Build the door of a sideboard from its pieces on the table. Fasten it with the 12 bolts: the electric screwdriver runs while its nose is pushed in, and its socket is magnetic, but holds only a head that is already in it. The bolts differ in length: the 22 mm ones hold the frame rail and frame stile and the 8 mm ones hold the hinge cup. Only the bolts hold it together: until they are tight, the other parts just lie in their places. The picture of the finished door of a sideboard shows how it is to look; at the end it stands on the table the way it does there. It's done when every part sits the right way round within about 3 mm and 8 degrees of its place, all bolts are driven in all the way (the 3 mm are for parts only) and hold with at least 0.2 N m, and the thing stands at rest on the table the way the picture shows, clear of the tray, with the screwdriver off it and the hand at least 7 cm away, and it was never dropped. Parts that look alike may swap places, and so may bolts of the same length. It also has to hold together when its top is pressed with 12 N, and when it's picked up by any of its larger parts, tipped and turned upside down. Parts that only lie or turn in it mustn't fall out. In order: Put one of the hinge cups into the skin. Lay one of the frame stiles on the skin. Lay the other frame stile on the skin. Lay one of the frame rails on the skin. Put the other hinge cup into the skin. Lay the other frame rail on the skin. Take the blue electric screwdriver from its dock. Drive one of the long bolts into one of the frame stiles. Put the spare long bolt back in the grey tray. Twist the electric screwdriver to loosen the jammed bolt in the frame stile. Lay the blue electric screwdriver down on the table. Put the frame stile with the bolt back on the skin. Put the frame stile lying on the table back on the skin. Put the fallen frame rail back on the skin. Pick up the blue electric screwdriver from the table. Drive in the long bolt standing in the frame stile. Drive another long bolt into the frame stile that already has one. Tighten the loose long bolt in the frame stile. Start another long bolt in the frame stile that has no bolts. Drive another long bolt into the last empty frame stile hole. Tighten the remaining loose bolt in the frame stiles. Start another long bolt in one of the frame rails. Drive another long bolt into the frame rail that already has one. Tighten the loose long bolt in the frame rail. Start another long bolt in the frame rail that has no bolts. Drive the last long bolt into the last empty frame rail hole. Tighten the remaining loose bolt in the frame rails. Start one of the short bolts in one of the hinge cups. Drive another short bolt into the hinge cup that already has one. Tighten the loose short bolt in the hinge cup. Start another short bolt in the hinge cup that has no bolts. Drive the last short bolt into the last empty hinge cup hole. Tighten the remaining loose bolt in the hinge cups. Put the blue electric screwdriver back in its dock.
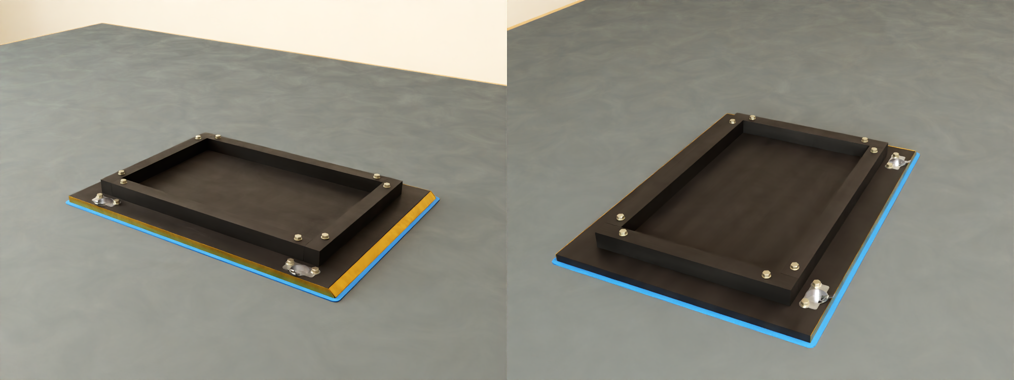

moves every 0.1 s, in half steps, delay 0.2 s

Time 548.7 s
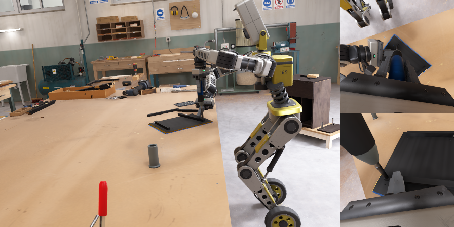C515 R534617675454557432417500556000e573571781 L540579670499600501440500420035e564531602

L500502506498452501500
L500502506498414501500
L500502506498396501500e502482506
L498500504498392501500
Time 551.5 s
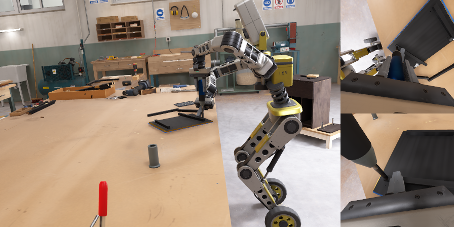C515 R534617675454557432417500556000e573571781 L540578669500600500411500545035e572510606

hold
R502544509
hold
hold
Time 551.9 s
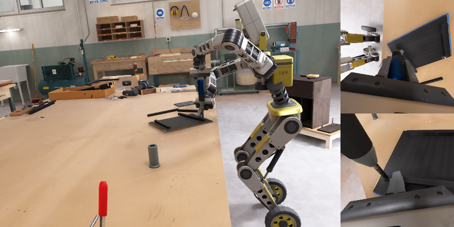C515 R534617675454557432417500556000e573571781 L540578669501600501402501519035e573509607

hold
hold
L504498507
hold
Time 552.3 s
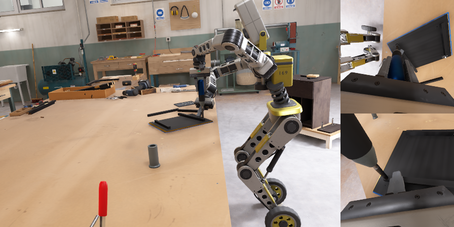C515 R534617675454558432417500556000e573571781 L540578669501600502402501519035e573509606

L504500507497502500520
hold
hold
hold
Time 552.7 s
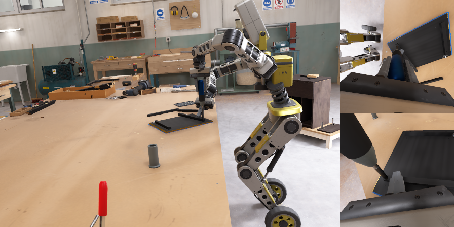C515 R534617675454557432417500556000e573571781 L540578669501600502402501519034e573509606

R501544507 L496504498500514500500
L496504498500552500500
R501546507 L499504498500588500500
R501546507 L497504500500604500500
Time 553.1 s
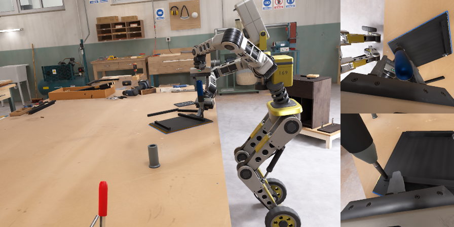C515 R534617675454558433417500556000e573571781 L541578670501600501403501523055e572509607

L497504500500608500500e492518497
L497506500500606500500
L497504500500606500500
L497504500500606500500
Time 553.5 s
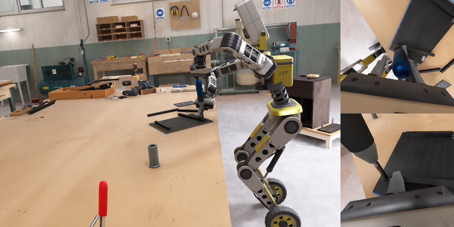C515 R534617675454557432417500556000e573571781 L541578670501600500441501581055e570513606

L497502500499608498500e492514497
L497502497499608498500
L496502498500606500500
L497504500502606499500
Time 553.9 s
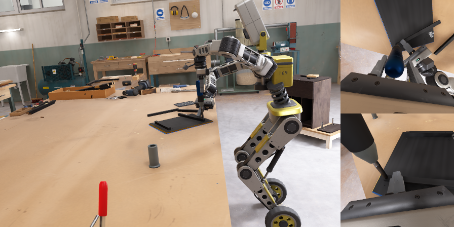C515 R534617675454557432417500556000e573572781 L541579670501600499515501599055e568517605

L496504501502606499500e496512498
L496502501500608500500
L497502503500608500500
L500502503499608498500
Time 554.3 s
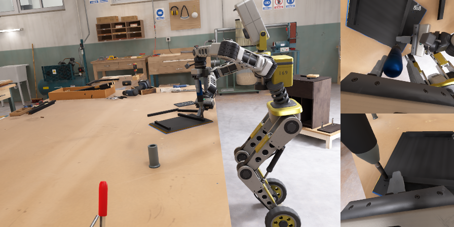C515 R534617675454557432417500556000e573572781 L541579670501600499574500567055e567521604

L498502501499608498500e494510500
L498502501500608500500
L498502501500606500500
L498502501500606500500
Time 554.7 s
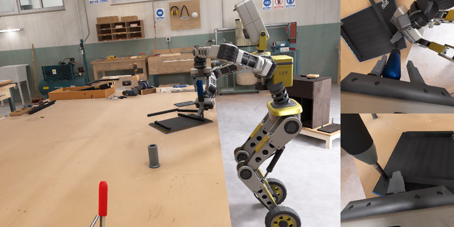C515 R534617675454557432417500556000e573571781 L541579670500600499599500485055e566524603

L497502500500608500500e497510497
L496502498500608500500
L497502500500606500500
L497504500500606500500
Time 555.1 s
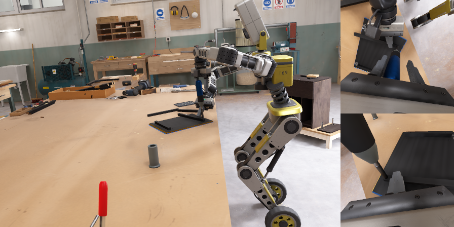C515 R534617675454557432417500556000e573571781 L541579670499600499559500419055e565527603

L497502500500606500500e499510498
L497502500500606500500
L497502500500594500500
L496504498499556498500
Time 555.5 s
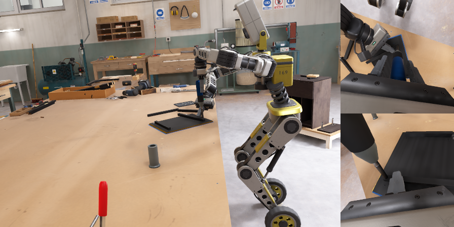C515 R534617675454557432417500556000e573572781 L541579670499600500485500401055e564530602

hold
L496502501500502500500
hold
hold
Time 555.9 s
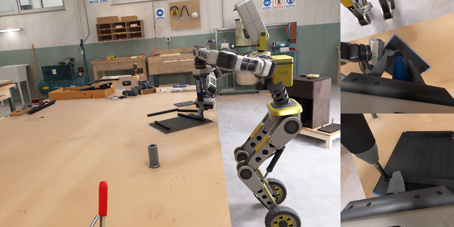C515 R534617675454557432417500556000e573571781 L541579670500600500444500417055e564532602

hold
L497502500500500500460
L497502500500500500460
L500502503500500500464
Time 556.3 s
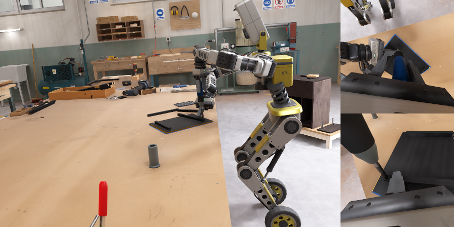C515 R534617675454557432417500556000e573571781 L541579670499600501445500417055e564532602

hold
L500502506498494501500
L498502504498458501500
L498502504498418501500e502484506
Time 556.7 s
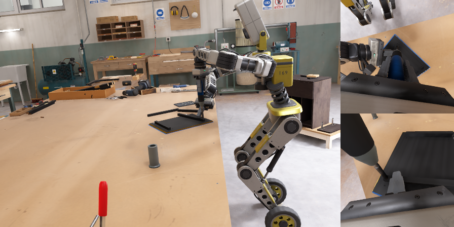C515 R534617675454557432417500556000e573571781 L541579670500600501445501416034e564532602

L498500504498396501500
L498500504498392501500
L497500503497392503500e502482506
L497500503497392503500
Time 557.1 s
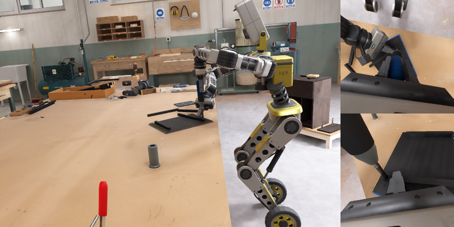C515 R534617675454557432417500556000e573572781 L541579670500600501482501402035e565530602

L496498501497392503500
L496498498497392503500e504480505
L497498497497392503500
L497502497496392501500
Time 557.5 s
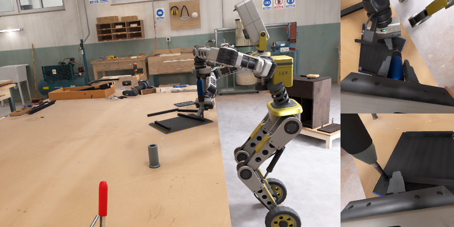C515 R534617675454557432417500556000e573572781 L541579671500600500565500424035e565527603

L499500496496392501500e504478507
L499500496494390500500
L500500494497390500500
L502500496496392498500e507480508
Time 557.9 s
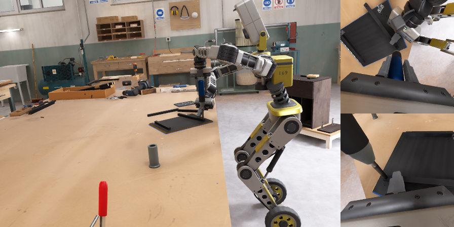C515 R534617675454557432417500556000e573571781 L541578671500600500600500493034e566524603

L505498496496392498500
L506498498496392498500
L509500498496390498500e507476508
R504544507 L508498501496390498500
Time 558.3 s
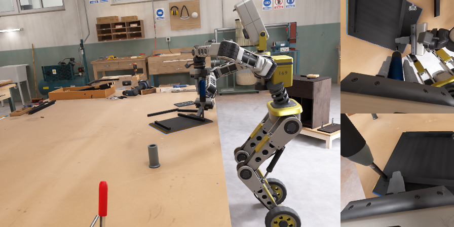C515 R534617675454557432417500556000e573572781 L540578671500600500575499566034e567521604

L511498504496392498500
L511498504496392498500
L512498505496392498500e509472511
L511500506499392498500
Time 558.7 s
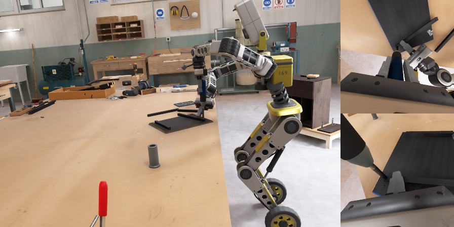C515 R534617675454557432417500556000e573572782 L539578670501600501505499600034e569517604

R501548507 L507502505500392497500
L505502506500394497500e510474512
L507502508499394498500
R501546510 L508500509500400500500
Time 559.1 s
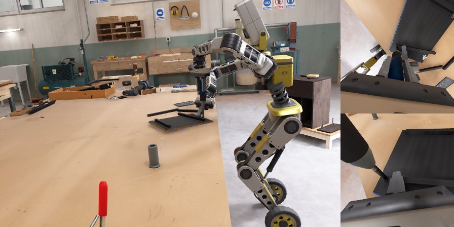C515 R534617675454557432417500556000e573571782 L540578669501600501440500580034e571513605

L505500509502436499500
hold
hold
L502500511501502502500
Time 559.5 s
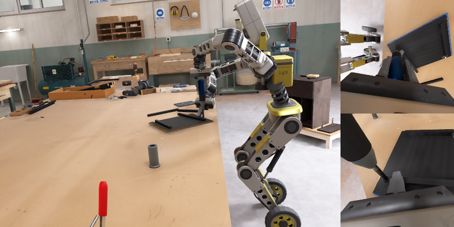C515 R534617675454557432417500556000e573571782 L541578669501600500402501519034e573509607

L502500511
hold
hold
hold
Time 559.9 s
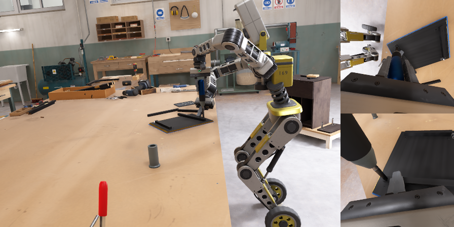C515 R534617675454557432417500556000e573571782 L541578669501600500401501514034e573508607

hold
hold
L502502511501502502519
hold
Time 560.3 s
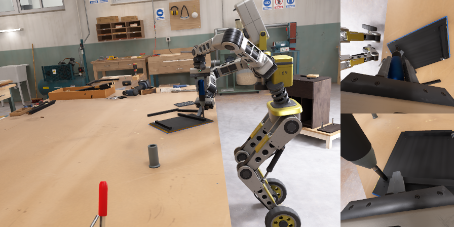C515 R534617675454558432417500556000e573571782 L541578669501600500401501514035e573508607

hold
hold
L496502498500506500500
L497502500500542500500
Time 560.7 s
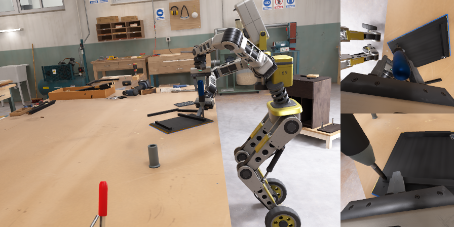C515 R534617675454557432417500556000e573571781 L541578671501600500401501514054e573508608

L497504500502582499500
L500506500502602499500e491520492
L500504500500606500500
L501504502500608500500
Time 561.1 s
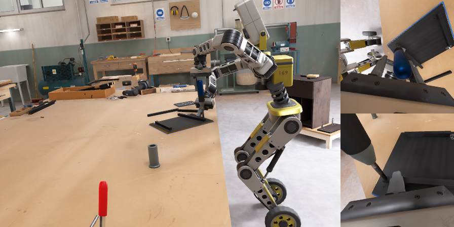C515 R534617675454557432417500556000e573571781 L541578671501600501410501543054e572510607

L500506500499608498500
L497506500500608500500
L497502500500608500500e493516498
L496502498500608500500
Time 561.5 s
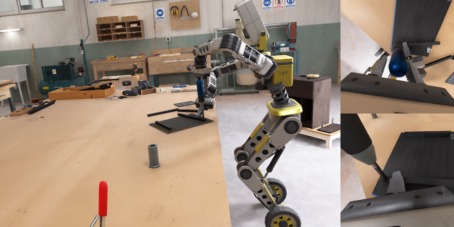C515 R534617675454557432417500556000e573571781 L542579671502600500467501594054e569515606

L497502500500608500500
L497502500502608499500e495514497
L496502498500608500500
L496502501500608500500
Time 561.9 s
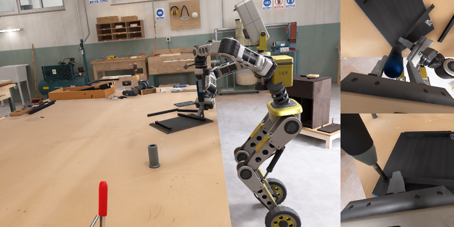C515 R534617675454558432417500556000e573571781 L542579671501600499544501590054e568519605

L497502503500608500500
L497502503500610500500e494512500
L500500503499610498500
L500500503499608498500
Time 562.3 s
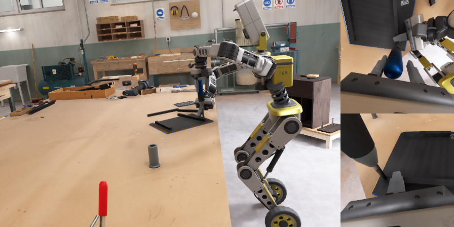C515 R534617675454557432417500556000e573571781 L542579670500600499595500532054e566522604

L498500501500608500500
L499502498500608500500e497510497
L499502498500608500500
L497502500500608500500
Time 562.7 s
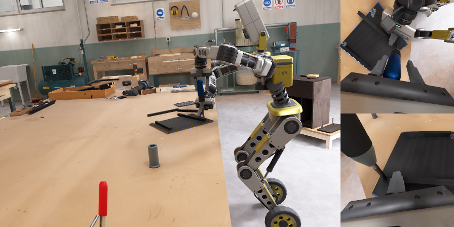C515 R534617675454557432417500556000e573571781 L542578671500600499589500455054e565526603

L497504500500608500500
L497504500500608500500e499512498
L497502500500608500500
L496500498500608500500
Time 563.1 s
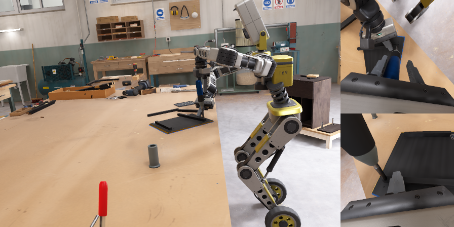C515 R534617675454557432417500556000e573571781 L542579671499600500531500405054e564529603

L494502500500604500500e497510500
L496502501500568500500
L497502500500528500500
hold
